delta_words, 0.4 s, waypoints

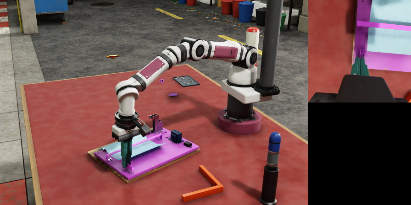R -97 643 1057, -5 100 6, 78 0 63, 0. Camera 1456, -1 38 92, 100 2 0

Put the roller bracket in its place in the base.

R down 10 close 1
